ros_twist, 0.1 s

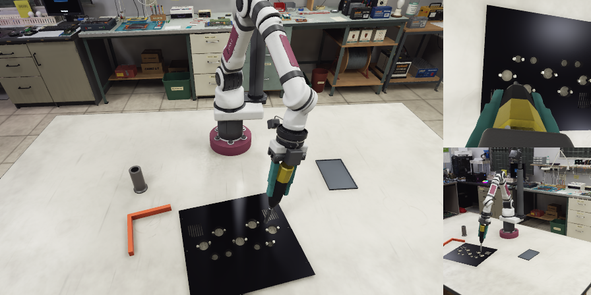R 417 106 160, 20 -14 -97, 21 -96 18, 33. Camera 883 -28 675, -78 -1 -62, 2 100 -3

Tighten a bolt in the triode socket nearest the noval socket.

twist: {linear: {x: 0.059, y: -0.043, z: -0.003}, angular: {x: 0.46, y: 0.12, z: 0.02}}
gripper: {position: 0.000}
